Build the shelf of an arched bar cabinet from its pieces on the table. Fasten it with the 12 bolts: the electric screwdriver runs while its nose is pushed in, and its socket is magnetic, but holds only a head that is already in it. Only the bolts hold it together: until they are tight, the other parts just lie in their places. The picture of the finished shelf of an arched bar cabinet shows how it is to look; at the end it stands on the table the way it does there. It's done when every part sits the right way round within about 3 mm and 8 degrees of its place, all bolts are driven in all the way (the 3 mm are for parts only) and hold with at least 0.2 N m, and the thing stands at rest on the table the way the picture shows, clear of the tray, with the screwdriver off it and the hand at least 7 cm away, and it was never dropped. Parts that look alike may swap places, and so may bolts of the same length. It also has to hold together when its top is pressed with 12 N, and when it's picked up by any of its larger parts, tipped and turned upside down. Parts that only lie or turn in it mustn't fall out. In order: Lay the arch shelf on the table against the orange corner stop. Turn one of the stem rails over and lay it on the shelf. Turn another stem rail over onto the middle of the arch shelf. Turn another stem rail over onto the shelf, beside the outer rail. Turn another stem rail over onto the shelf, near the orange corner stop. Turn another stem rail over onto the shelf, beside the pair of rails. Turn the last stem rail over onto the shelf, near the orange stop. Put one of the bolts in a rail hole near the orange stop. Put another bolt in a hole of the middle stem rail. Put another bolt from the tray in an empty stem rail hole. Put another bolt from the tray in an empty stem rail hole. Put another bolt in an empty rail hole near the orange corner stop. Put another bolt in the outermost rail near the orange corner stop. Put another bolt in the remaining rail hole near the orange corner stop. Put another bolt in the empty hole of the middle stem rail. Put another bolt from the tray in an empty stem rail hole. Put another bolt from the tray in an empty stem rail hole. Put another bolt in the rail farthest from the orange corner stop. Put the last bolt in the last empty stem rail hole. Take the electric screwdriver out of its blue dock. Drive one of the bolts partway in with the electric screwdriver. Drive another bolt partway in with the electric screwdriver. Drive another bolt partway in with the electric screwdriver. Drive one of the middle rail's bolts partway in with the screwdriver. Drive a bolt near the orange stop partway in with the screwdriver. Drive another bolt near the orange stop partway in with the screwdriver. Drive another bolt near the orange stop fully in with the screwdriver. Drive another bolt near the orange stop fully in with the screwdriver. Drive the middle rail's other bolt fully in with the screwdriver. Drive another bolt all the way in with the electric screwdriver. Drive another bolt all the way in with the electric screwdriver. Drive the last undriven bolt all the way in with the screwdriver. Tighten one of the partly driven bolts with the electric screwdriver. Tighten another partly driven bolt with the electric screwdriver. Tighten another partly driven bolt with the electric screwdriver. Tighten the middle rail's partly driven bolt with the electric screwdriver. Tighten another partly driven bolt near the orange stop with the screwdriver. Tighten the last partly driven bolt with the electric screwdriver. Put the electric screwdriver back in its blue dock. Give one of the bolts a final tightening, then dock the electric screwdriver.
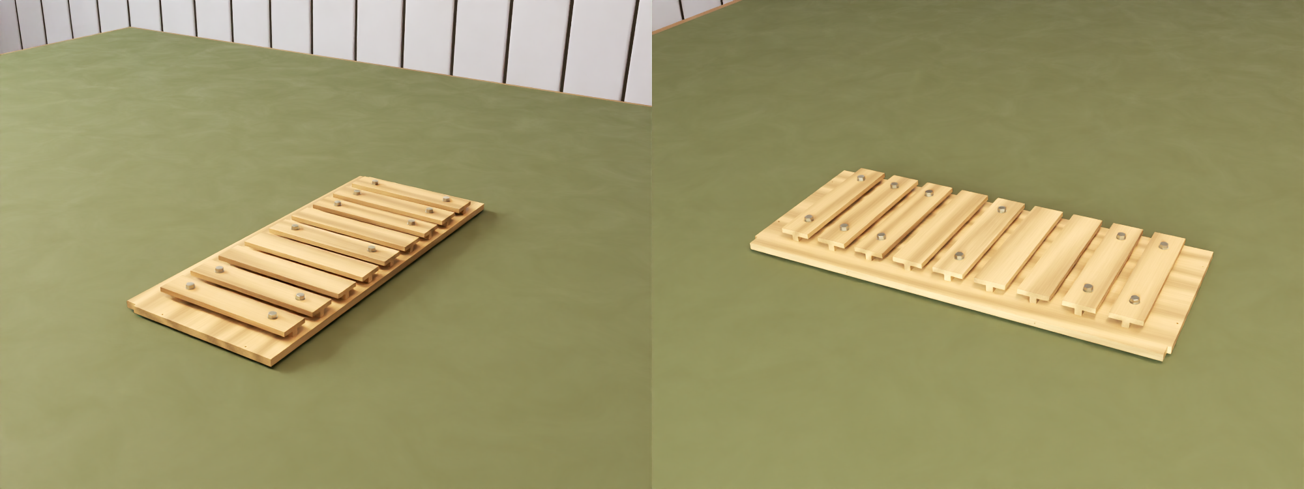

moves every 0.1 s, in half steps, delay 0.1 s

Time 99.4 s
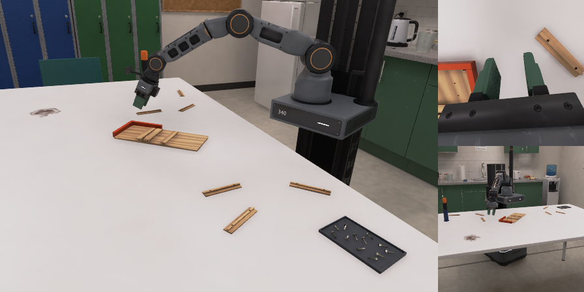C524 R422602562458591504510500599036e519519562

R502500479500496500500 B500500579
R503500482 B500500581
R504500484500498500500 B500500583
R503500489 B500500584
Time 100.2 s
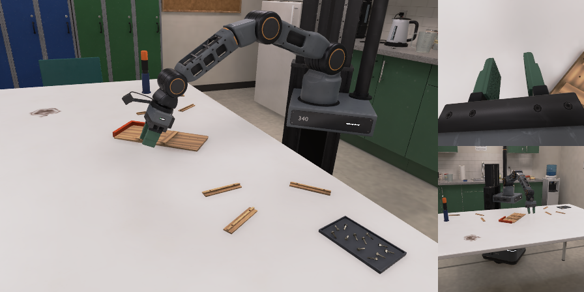C524 R455603472462591482458500591036e538519521

R497500505 B500500582
R495500506 B500500580
R492498509 B500500577
R488500510500502500500 B500500573
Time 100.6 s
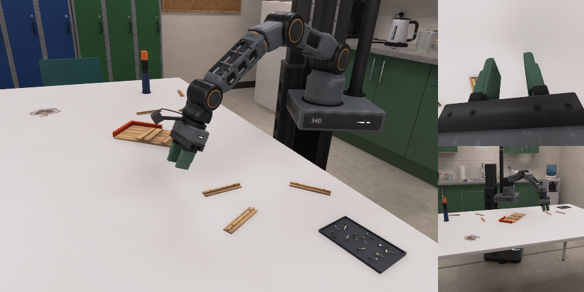C524 R483602440467591474438500578036e552519507

R487500512498504501500 B500500570
R485500513500504500500 B500500565
R483498514500504500500 B500500561
R479500515500504500500 B500500555
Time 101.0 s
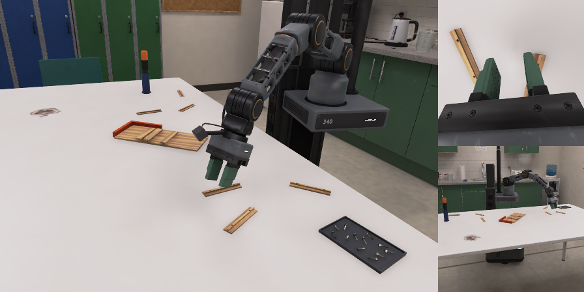C524 R509602421472591468425500567036e565519499

R476500516500504500500 B500500550
R473500515500504500500 B500500544
R471500515500504500500 B500500538
R469500516500506500500 B500500532
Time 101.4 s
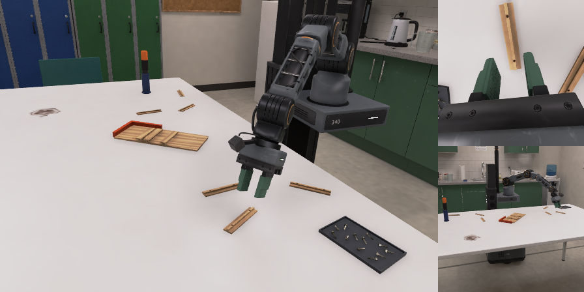C524 R525602412476591466419500558036e573520496

R469500516500506500500 B500500525
R467500516500506500500 B500500518
R465500517500506500500 B500500511
R465500517500506500500 B500500505
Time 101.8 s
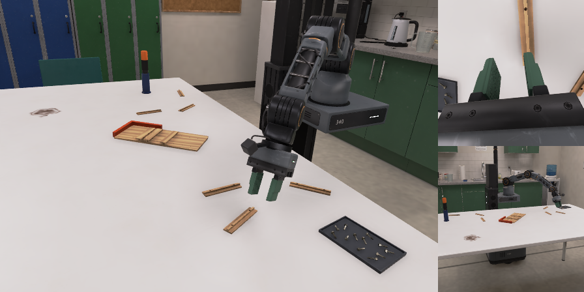C524 R527603411476591465418500557036e575520496

R467498514500506500500
R474498512500504500500
R484500509500504500500
R491500505
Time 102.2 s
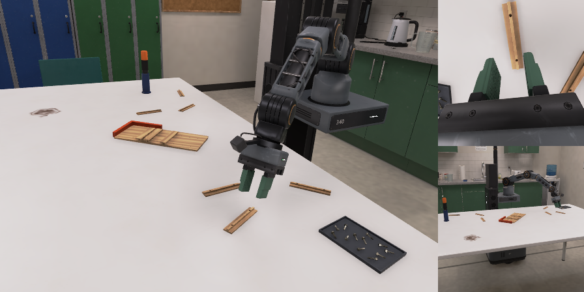C524 R522602413475591466420500560036e573521497

hold
hold
hold
hold
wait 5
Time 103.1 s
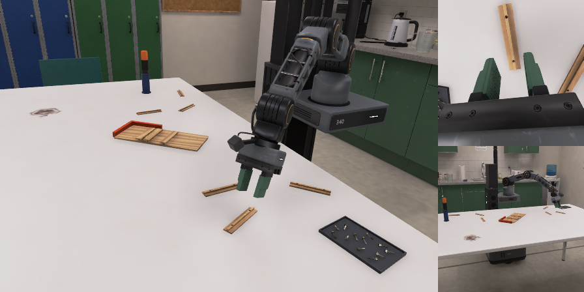C524 R521602414475591466420500560036e572521497

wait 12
R500514500
R500534500
R502532499
R502512499
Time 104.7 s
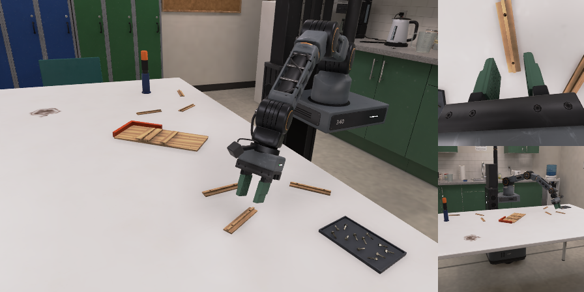C524 R522607413475591466420500560036e572524496

hold
hold
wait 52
R500504500
R500510500
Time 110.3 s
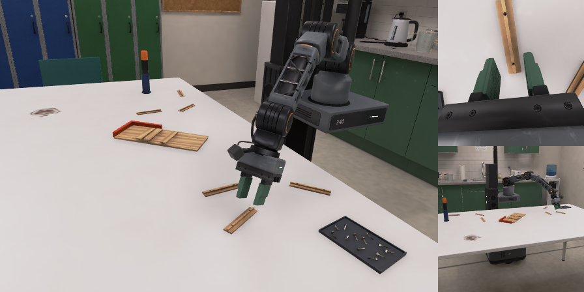C524 R522607414475591466420500560036e572524496

R498518501
R498526499
R499526498
R500522500
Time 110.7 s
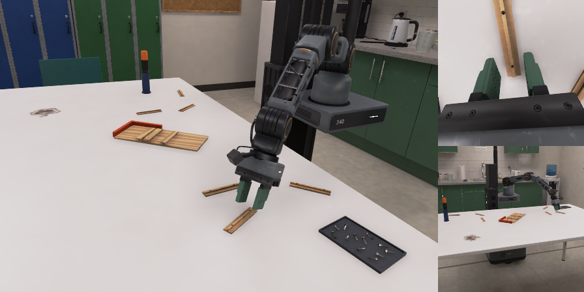C524 R521612413475591466420500560036e571528495

R500512500
R500508500
hold
hold
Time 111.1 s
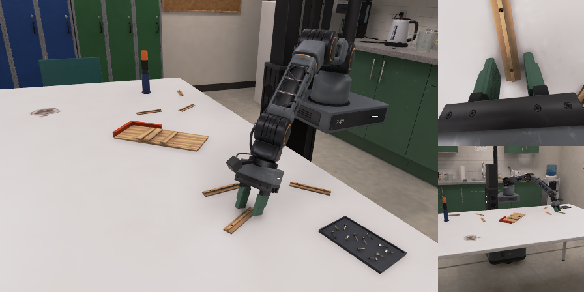C524 R521615413475591466420500560036e571529495

R500500500500500500484
hold
hold
hold
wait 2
